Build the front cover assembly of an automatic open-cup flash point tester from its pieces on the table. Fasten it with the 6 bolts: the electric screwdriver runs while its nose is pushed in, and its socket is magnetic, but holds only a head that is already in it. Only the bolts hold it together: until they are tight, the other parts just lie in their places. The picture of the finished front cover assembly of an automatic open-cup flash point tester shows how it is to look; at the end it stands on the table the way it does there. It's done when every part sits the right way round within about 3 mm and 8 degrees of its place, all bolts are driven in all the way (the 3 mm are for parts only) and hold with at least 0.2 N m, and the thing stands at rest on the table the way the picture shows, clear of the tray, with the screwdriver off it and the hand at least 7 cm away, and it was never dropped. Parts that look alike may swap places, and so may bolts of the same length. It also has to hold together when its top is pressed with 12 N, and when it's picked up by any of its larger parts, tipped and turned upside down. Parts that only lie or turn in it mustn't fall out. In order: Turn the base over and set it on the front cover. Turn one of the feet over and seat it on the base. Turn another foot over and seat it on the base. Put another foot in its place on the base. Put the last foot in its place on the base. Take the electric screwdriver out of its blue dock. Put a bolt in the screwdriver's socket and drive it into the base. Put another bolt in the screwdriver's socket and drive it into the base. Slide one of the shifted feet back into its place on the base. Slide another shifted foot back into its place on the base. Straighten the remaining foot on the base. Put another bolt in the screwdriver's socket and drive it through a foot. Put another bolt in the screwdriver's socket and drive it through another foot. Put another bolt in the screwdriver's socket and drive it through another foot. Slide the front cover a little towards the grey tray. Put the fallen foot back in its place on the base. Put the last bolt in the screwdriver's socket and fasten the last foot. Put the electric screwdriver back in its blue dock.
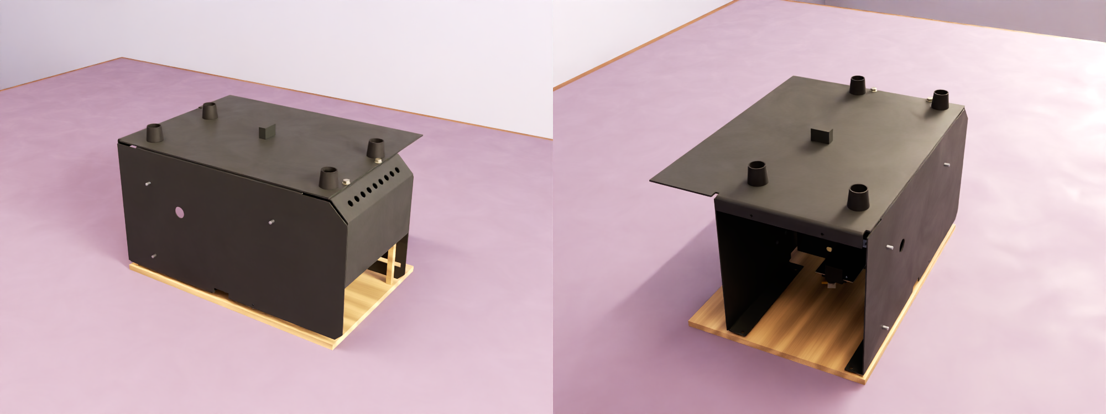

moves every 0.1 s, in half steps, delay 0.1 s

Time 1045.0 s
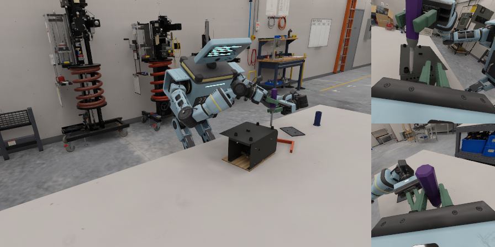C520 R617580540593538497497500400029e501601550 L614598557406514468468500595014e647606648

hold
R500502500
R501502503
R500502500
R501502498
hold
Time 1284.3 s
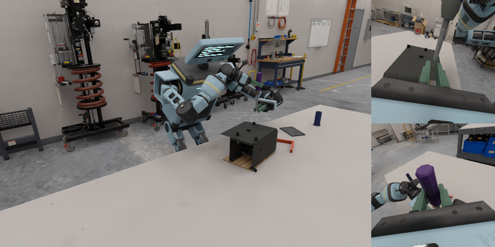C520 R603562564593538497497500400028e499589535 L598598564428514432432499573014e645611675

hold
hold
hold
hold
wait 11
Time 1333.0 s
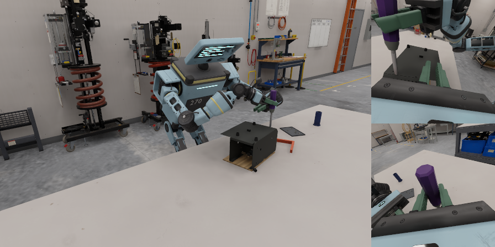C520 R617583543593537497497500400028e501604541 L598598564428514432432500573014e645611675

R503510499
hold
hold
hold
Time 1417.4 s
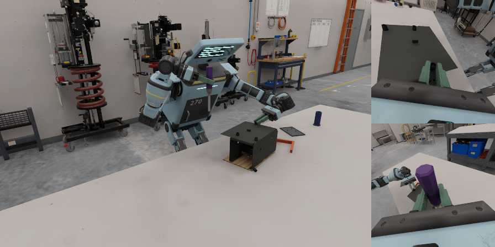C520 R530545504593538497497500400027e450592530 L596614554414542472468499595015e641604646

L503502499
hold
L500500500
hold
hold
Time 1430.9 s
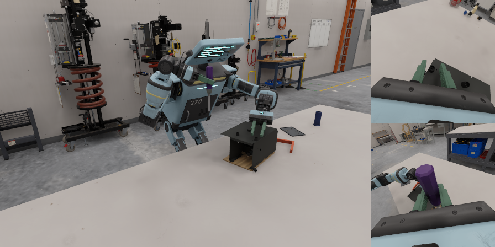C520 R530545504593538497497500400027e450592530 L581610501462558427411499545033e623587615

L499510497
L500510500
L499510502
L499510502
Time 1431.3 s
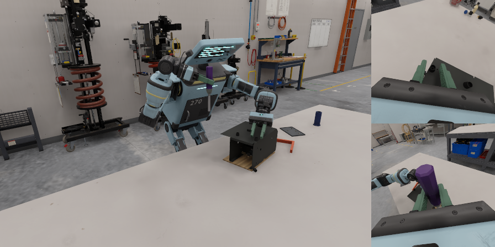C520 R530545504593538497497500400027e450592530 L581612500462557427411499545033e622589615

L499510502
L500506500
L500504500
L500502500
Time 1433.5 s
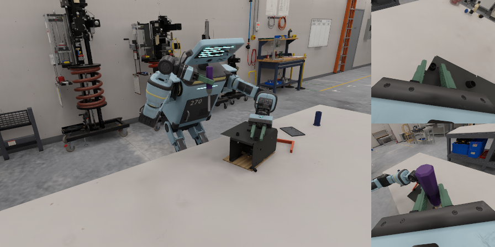C520 R530545504593538497497500400027e450592530 L581615501462557427411499545032e622590615

L502498501500500500497
hold
L500498500500500500497
hold
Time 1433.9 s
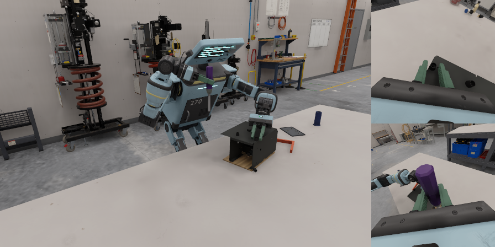C520 R530545504593538497497500400027e450592530 L581614501462558427411499545024e622590615

L500500500500500500497
hold
L500500500500500500497
hold
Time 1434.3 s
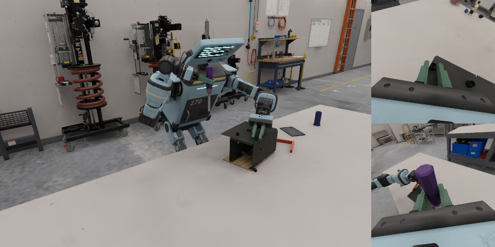C520 R530545504593538497497500400027e450592530 L581614501462558427411499545018e622590615

L500500500500500500497
hold
L500500500500500500497
hold
L500500500500500500497
hold
L500500500500500500497
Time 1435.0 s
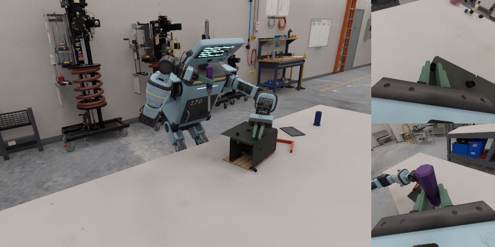C520 R530545504593538497497500400027e450592530 L581614501462558427411499545016e622590615

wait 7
L497500501
L494498501
L492498502
L488498504
L487500505
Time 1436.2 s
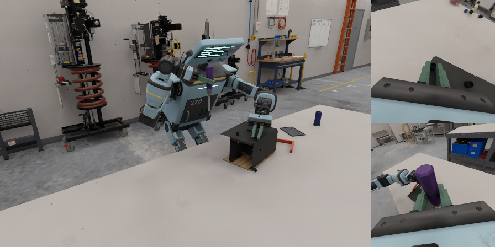C520 R530545504593538497497500400027e450592530 L580614501462558427411499545016e622590615

L488502504
L492502502
L494502501
hold
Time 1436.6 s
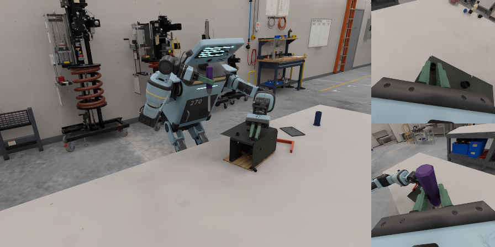C520 R530545504593538497497500400027e450592530 L578614502462558427411499545016e622590615

hold
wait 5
L500502500500500500512
hold
hold
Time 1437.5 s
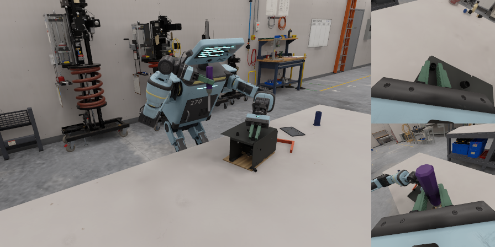C520 R530545504593538497497500400027e450592530 L577614502462557427411499545018e622590615

hold
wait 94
L499494502500500500505
L496484502
L492474509504504498500
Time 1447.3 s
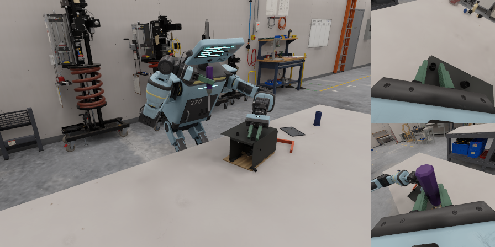C520 R530545504593538497497500400027e450592530 L577614502462558427411499545028e622590615

L482466519508510496500
L467462530509516494500
L452468545510522492500
L447480551513524492500
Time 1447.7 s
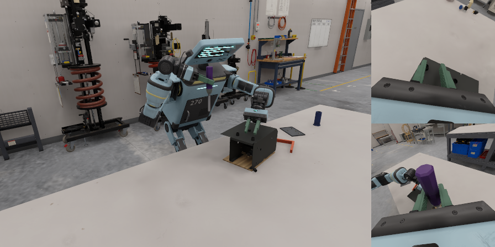C520 R530545504593538497497500400027e450592530 L573607506459562433414500551033e623585614

L453494550513522492504
L464508538510518492500
L478518524506512495500
L488520514504506498500
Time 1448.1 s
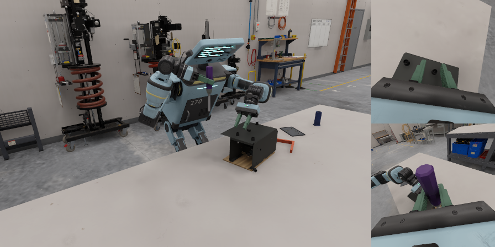C520 R530545504593538497497500400027e450592530 L563605516454569445423500564037e623582614

L497518505
L500510500
hold
L500500500500502500503
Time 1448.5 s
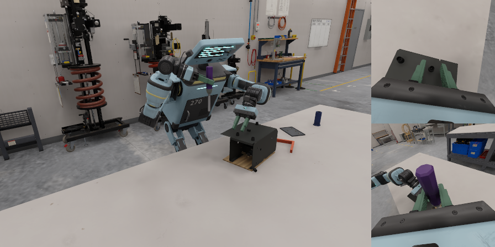C520 R530545504593538497497500400027e450592530 L562609517453571447425499566037e623583614

hold
L500500500500500500494
hold
hold
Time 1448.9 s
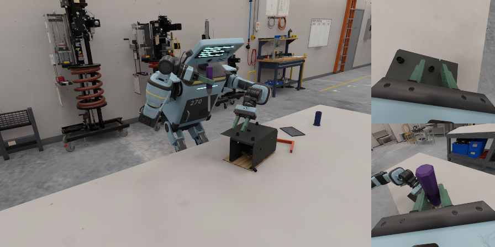C520 R530545504593538497497500400027e450592530 L562609517453571448425499567034e623583614

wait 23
L501502503
L501506503
L500510500
L501510498
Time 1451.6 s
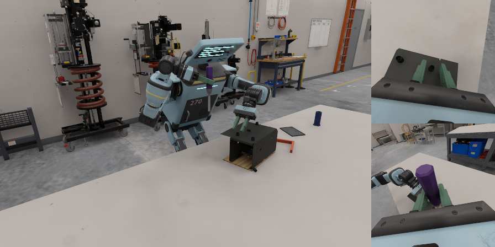C520 R530545504593538497497500400027e450592530 L562610518453571448425499567034e623584614

L500510500
L502510501
L502508501
L500508500
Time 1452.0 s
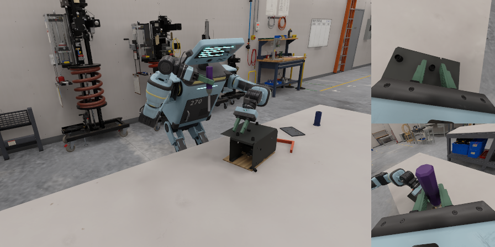C520 R530545504593538497497500400027e450592530 L562612517453571448425499567034e623585614

L500508500
L500508500
L500508500
L500506500
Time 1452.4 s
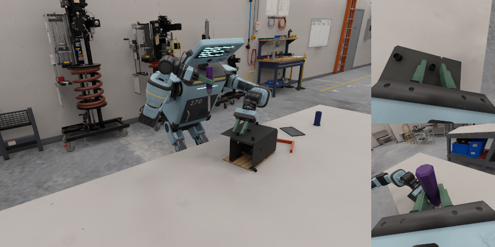C520 R530545504593538497497500400027e450592530 L562614517453571448425499567034e623586614

L500504500
L499504502
L499504502
L500504500
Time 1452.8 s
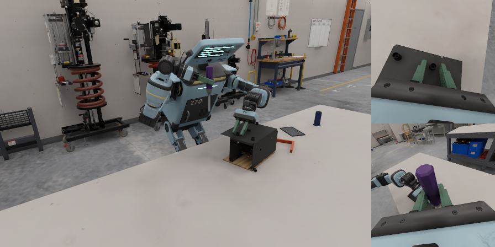C520 R530545504593538497497500400027e450592530 L562615517453571448425499567034e623587614

L500506500
L500500500
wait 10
L502498501
L502496501500500500497
hold
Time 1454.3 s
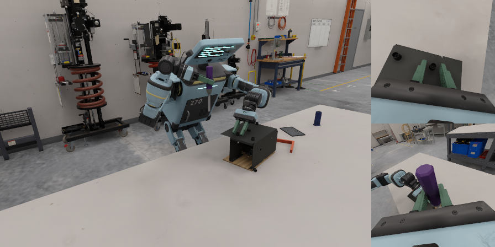C520 R530545504593538497497500400027e450592530 L562615518453571448425499567034e623587614

L500498500500500500497
hold
L500500500500500500497
hold
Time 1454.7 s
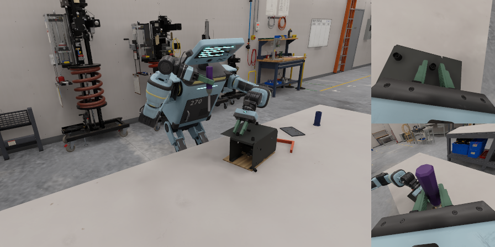C520 R530545504593538497497500400027e450592530 L562614518453571448425499567025e623586614

L500500500500500500497
hold
L499500502500500500497
hold
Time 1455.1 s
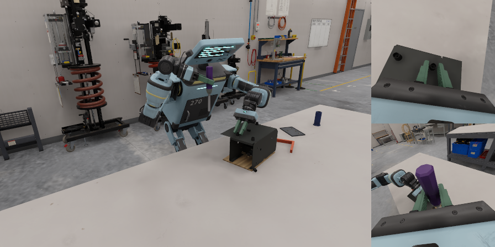C520 R530545504593538497497500400027e450592530 L562614518453571448425499567019e623586614

L502500501500500500497
hold
L500500500500500500497
hold
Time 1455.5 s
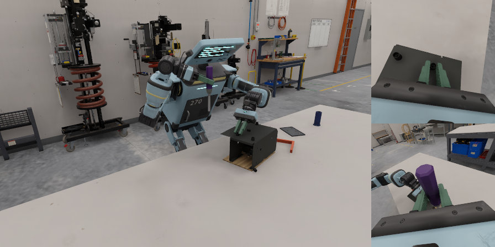C520 R530545504593538497497500400027e450592530 L562614518453571448425499567016e623586614

L500500500500500500497
hold
L500500500500500500497
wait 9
L498498499
L497498498
L498498496
L499500497
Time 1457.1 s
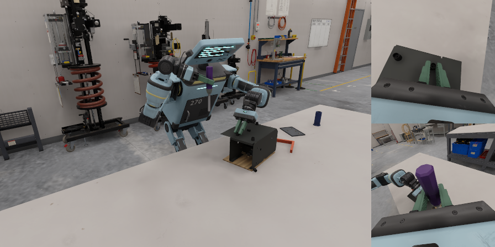C520 R530545504593538497497500400027e450592530 L562614517453571448425499567015e623586614

L498502499
hold
hold
hold
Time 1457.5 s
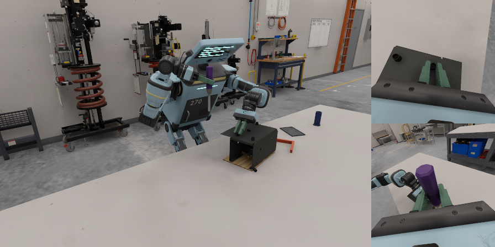C520 R530545504593538497497500400027e450592530 L562614517453571448425499567015e622586614

hold
hold
hold
hold
hold
L500500500500500500513
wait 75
L500500500500500500503
L500492500500498500500
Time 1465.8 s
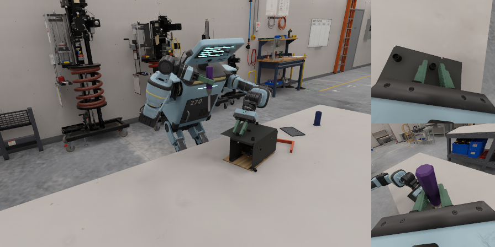C520 R530545504593538497497500400027e450592530 L562614517453571448425499567028e622586614

L502480501500496500497
L515462510502486497500
L530448520505476496500
L547444535508464496500
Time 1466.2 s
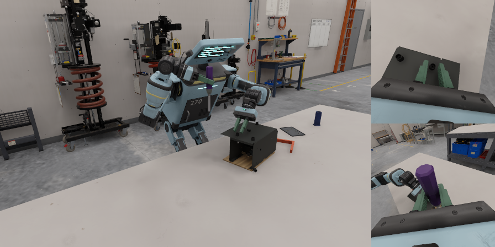C520 R530545504593538497497500400027e450592530 L563610518456572446422500563025e624583614

L561448549512456494497
L571458559513452495507
L579468565513450495500
L583480570514450497500
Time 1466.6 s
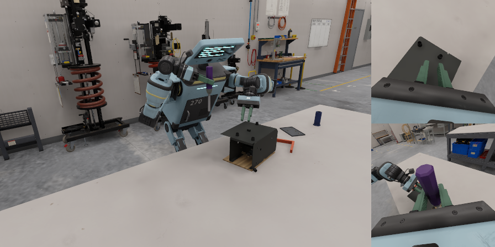C520 R530545504593538497497500400027e450592530 L575599528477577441407499536022e632573621

L583488570514450497497
L581496569516450499507
L581498569514450500506e530478545
L583502570513450502500
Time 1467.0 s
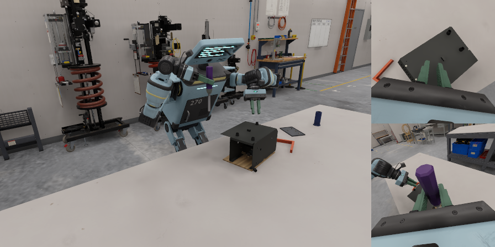C520 R530545504593538497497500400027e450592530 L593596543500583444400499499019e640568631

L585502571515450503500
L582502571515450503500
L581502573514450505497
L581502573513450506507e521490554
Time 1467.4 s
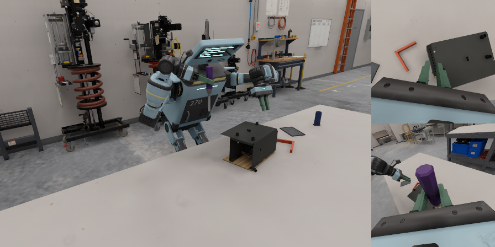C520 R530545504593538497497500400027e450592530 L611596558518588456408499462017e647565642

Re499498502 L582502574513450509500
L581502576513450509500e519496557
Re502504497 L580504577513450509496
L576492572508450510500e515494559
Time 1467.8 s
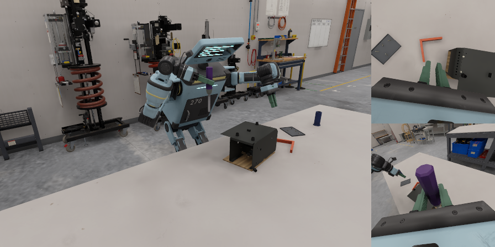C520 R530545504592538497497500400027e450592530 L627597572525592471425499434014e651565654

L572502575509450511500
L572498572508450510500
L572512572506450512500
L571516569504450512500
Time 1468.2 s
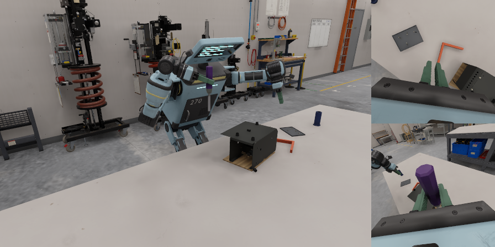C520 R530545504593538497497500400027e450591530 L645596590525596489460500409010e654565667

L570522568504450512500
L565534564504450512500
L561548559501450513500
L556564553498452513500
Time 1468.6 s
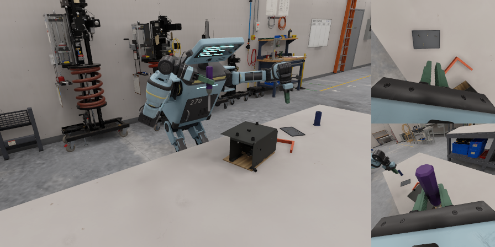C520 R530545504593538497497500400027e450591530 L660601605518598499497500400010e655568679

L550574547496452512500
L543584540496450512500
L534588531496450512500
L529588525495452511500e497516525
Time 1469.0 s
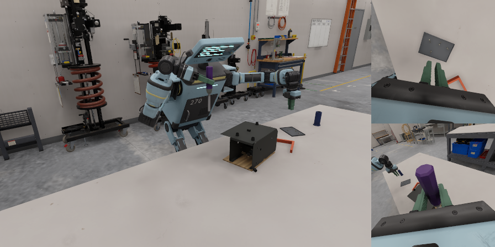C520 R530545504593538497497500400027e450591530 L670615614509600502529500404010e654573689

L526590523493452510500
L521586519492454509500
L517578514493460507500
L510566510495470507500
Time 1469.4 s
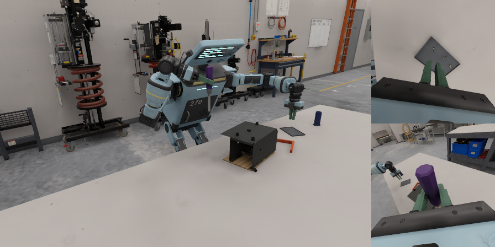C520 R530545504593538497497500400027e450592530 L677637620499600499565500424010e654578694

L505552506498482503500
L502534504497492501500
L501520503
L500508500
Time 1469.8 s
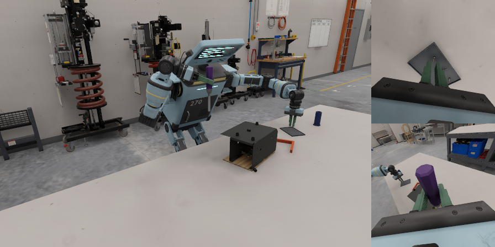C520 R530545504593538497497500400027e450592530 L679648621496600496577501436010e653581695

L500502500500500500500
hold
hold
hold
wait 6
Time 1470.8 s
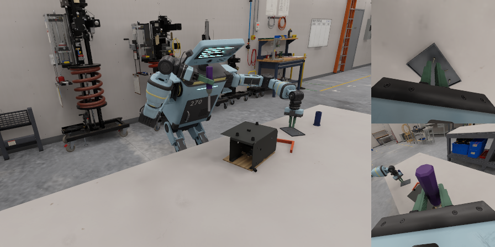C520 R530545504593538497497500400027e450592530 L679649622496600496577500436010e653581695

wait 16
L500504500
L500510500
L498512499
L499512497
L498510499
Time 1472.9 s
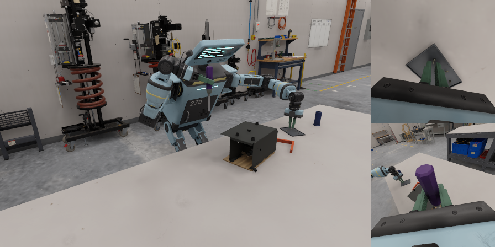C520 R530545504593538497497500400027e450592530 L679651621496600496577500436010e653581695

L499510502
L499508502
L500506500
L498504499
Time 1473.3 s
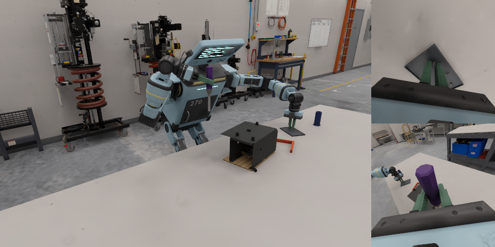C520 R530545504593538497497500400027e450592530 L678653621496600496577500436010e653582694

L500504500
L500506500
L500500500
hold
hold
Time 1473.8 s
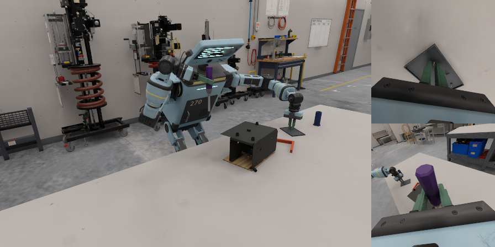C520 R530545504593538497497500400027e450592530 L678654621496600496577500436010e653582694

hold
hold
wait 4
L500500500500500500497
hold
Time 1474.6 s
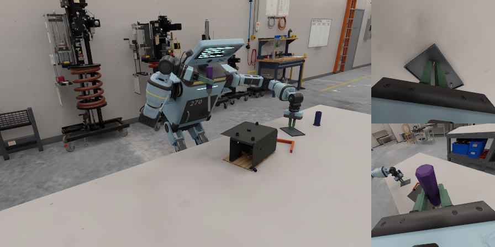C520 R530545504593538497497500400027e450592530 L678653621496600496577500436008e653582694

L500500500500500500497
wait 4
L500500500500500500505
hold
hold
hold
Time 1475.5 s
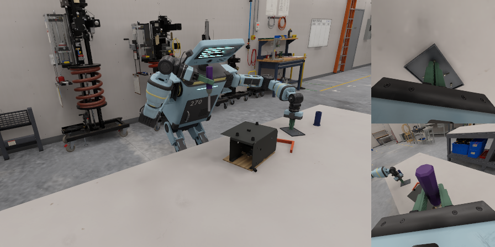C520 R530545504593538497497500400027e450592530 L678653621496600496577500436002e653582694

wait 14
R502498501
R509498508 L498492499501504498500
R519500518 L497484498502510497500
R540500533 L493476493506522495500
R559500548 L486470488510536490500
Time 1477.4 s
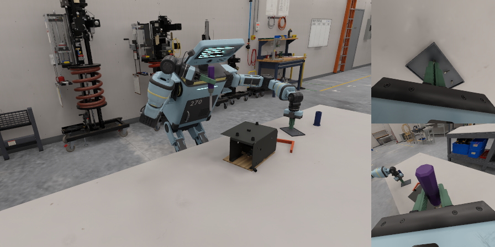C520 R533545506593538497496500400027e451592530 L678651621498600497573500432002e653582694

R573502560 L481470482512548486500
R577506565 L477472477513554482500
R578506566e556504497 L475474473511558481500
R579506565 L475474476508558481500
